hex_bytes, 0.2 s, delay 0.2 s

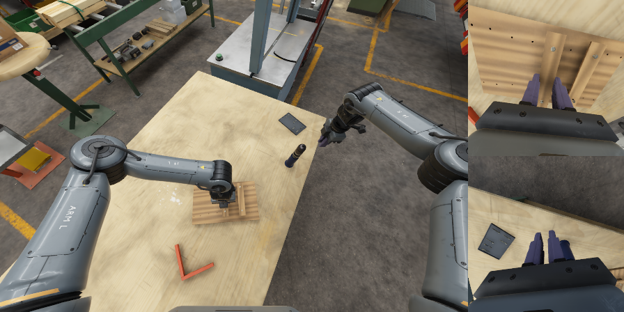R 423 642 383, 1 100 1, -1 1 -100, 14. L -43 729 129, 0 100 0, 100 0 8, 28. Base. Head 0 64. Camera 785, 0 90 44, 100 0 0

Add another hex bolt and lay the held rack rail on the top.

800800800800800800D9780A7FC845800800800FFF800800800800800
